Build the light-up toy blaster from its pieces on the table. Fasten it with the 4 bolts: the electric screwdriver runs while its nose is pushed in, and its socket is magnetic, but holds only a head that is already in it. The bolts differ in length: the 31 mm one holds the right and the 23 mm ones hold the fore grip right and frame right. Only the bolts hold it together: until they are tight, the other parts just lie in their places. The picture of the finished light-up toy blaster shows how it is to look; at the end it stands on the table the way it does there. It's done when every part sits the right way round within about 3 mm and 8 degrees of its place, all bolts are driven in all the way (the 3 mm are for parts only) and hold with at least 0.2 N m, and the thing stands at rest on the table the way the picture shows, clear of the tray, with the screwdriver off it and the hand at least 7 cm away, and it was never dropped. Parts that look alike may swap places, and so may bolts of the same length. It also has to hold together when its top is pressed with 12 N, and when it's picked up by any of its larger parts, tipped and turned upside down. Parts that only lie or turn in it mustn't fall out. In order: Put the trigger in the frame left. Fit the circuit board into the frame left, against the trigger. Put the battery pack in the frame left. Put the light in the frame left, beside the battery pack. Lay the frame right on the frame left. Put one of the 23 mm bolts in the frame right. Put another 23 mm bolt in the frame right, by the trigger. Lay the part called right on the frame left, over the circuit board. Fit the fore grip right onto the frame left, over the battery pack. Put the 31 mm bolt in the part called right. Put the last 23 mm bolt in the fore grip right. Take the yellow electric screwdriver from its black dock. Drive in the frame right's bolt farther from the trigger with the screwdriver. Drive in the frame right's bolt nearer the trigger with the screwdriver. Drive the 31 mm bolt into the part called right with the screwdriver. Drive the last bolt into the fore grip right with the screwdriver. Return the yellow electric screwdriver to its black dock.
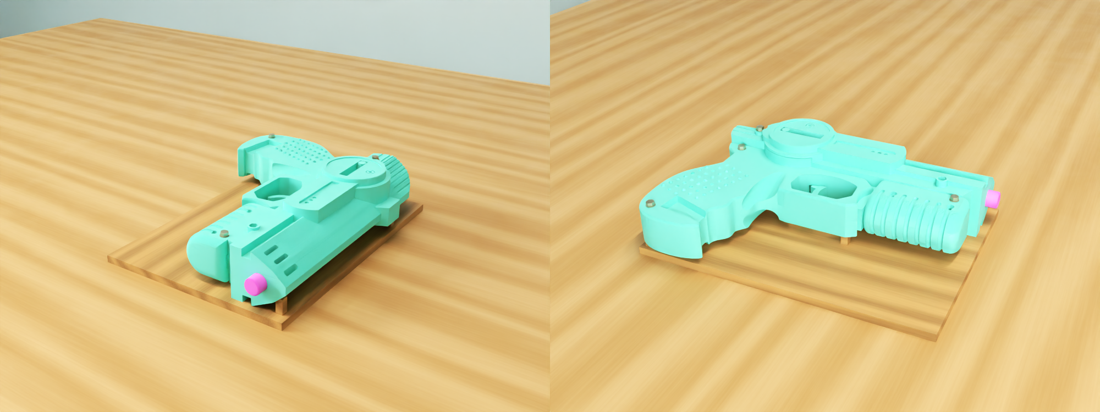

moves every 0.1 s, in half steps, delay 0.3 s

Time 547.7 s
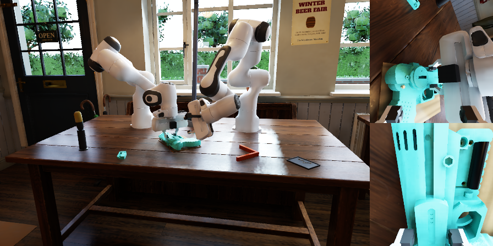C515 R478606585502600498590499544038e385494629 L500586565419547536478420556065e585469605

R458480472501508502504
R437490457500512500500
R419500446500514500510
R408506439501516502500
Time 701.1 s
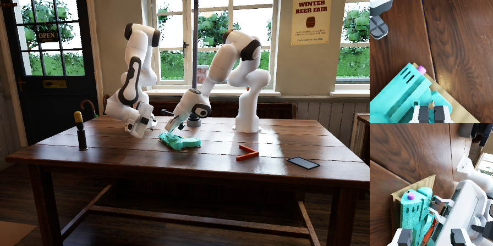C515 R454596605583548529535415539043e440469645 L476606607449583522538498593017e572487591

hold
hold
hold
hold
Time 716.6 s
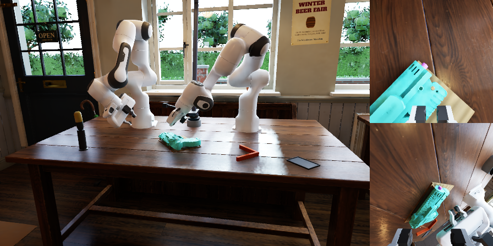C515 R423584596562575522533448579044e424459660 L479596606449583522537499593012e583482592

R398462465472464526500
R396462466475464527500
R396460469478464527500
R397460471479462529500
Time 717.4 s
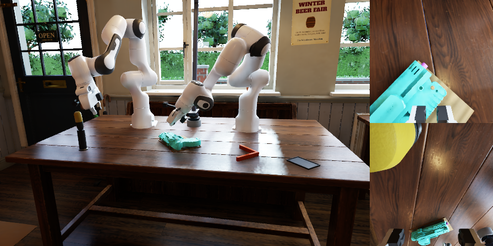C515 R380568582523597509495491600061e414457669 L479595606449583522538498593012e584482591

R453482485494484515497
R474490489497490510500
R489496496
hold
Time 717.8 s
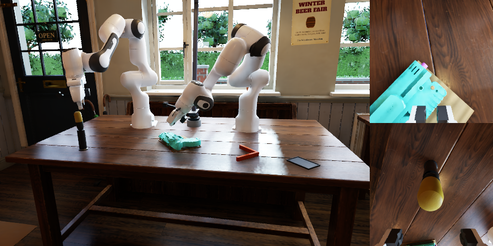C515 R362561576504600502472499596065e414457668 L479595606449583522538498593012e584482591

hold
hold
hold
hold
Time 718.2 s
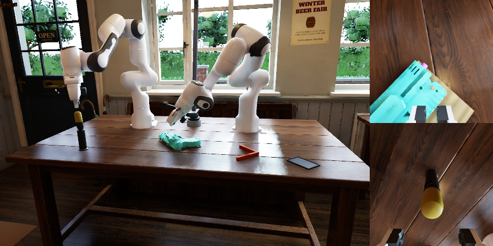C515 R360560575501600501469499595062e414457668 L479595606449583522538498593012e584482591

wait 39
R500502500
R497508500e512502486
R496518501500500497500
R496528501504500495500
R496538501505500494500
R499544498504500495500
R497546502
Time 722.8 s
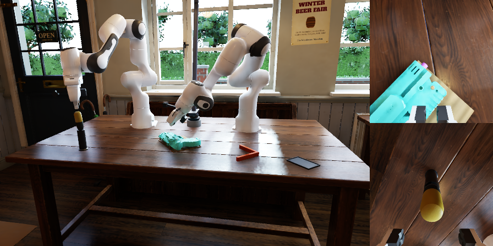C515 R360561575502600501469499595062e416458665 L479595606449583522538498593012e584482591

R498544501
R501538502
R503528500
R500518500
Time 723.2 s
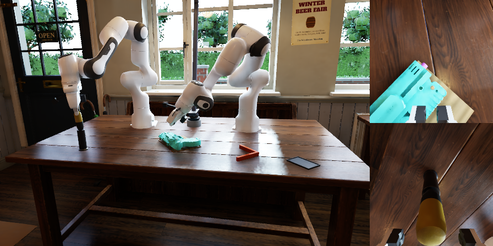C515 R359571576505600504469498595062e421462654 L479595606449583522538499593012e584482591

hold
hold
R500500500500500500460
R500500500500500500460
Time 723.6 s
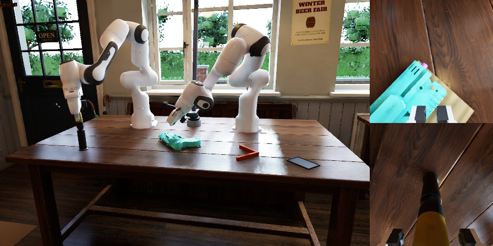C515 R359577576505600504469498595062e422463651 L479595606449583522538498593012e584482591

R500500500500500500460
R500500500500500500460
R500500500500500500490
R500500500500500500490
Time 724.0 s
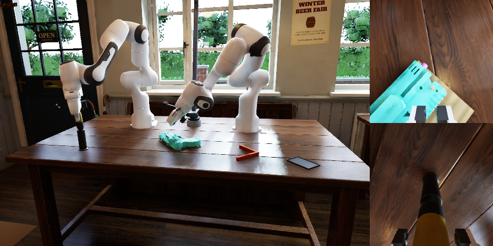C515 R359577576505600504469498595045e422463651 L479595606449583522538498593012e584482591

R500500500500500500490
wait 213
L500500500502498499500
R500494500 L504500495503494498500
R501486502 L510502487508490494500
R501472502 L518504474514482489500
R503456500500500500500 L525504463519474485500
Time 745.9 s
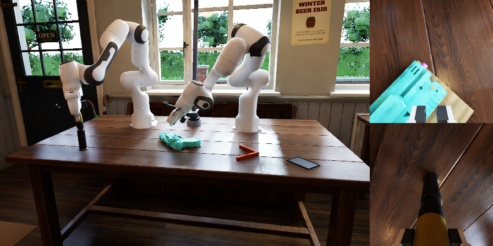C515 R359577575505600503469498595036e422463651 L479595606449583522537498593012e584482591

R500440500498500501500 L533504454523468480500
R503428500497500502500 L538506448527462477500
R503420500498500504500 L541508446529460475500
R502418499498500504500 L541508446527460477500
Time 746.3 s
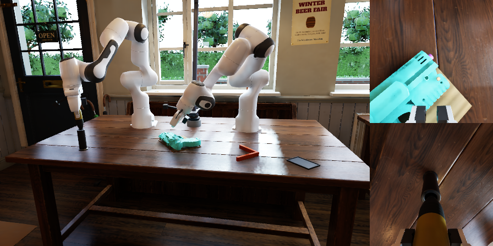C515 R359572576505600503470498595036e421461655 L482596601452585524524487596012e589483589

R499422498 L543506447527460477500
R502434499498500501500 L545506448527460477500
R514448502498498501500 L548506448527460477500
R528462501498494501500 L550506450527460477500
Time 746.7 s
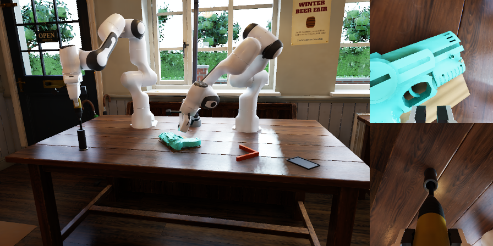C515 R360556576502600502470499595036e413457670 L491598590459587528493466594012e599484588

R552478498499490498500e475502539 L555506453528460474500
R575490496502486499500 L556504455528460474500
R593498499500482500500 L557504456528460474500
R604504501500480500500 L557506456526462475500
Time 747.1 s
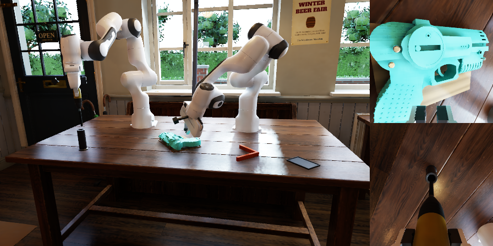C515 R362545576501600501468499595036e406456681 L501599579465587535459452578012e605484588

R606504500499480498500e489502521 L558506458525462473500
R608504500500478497500 L560506459527462472500
R606504500500478497500 L561506461527462472500
R606506497500478500500 L564506461527462472500
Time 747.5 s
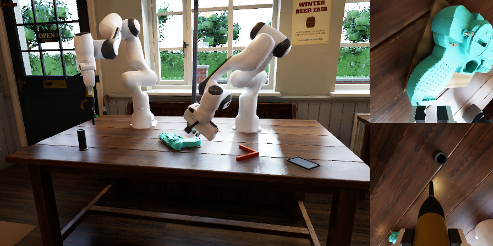C515 R380544576500600501457499590036e403456687 L513600570469585543430449550012e609482590

R606506497500480500500e504498492 L565506463527462472500e510504497
R609504497500480500500 L563508464527464472500
R608502500500480497500 L558506471525468476500
R610504502500478497500 L546504478520474480500
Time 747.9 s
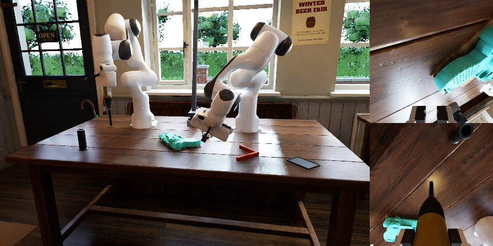C515 R403546576500600501443499582036e403456689 L526602561472581551411459518012e610481591

R610504502500478500500 L535502483513482485500
R611506501500480500500e523496475 L520502490508490491500
R611506501500480500500 L509500496505496496500
R610508502499480498500
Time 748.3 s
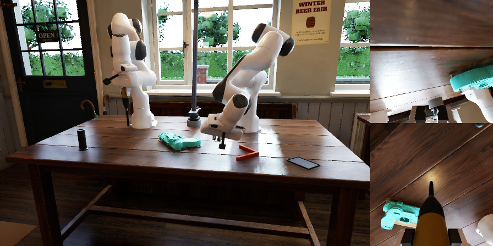C515 R426547575501600501432500573036e405456686 L538603555473577558404475488012e612483590

R610508502499478498500 L500500500
R607508501502478499500
R610506502500480500500
R610506502499480498500
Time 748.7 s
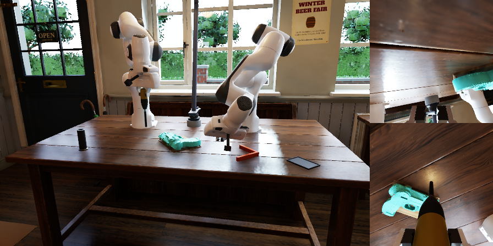C515 R452549576500600501420500560036e414455679 L541603554473575560404479482012e612483590

R610506502499480498500
R607508501500480500500
R607508501500478500500
R606508500499478498500
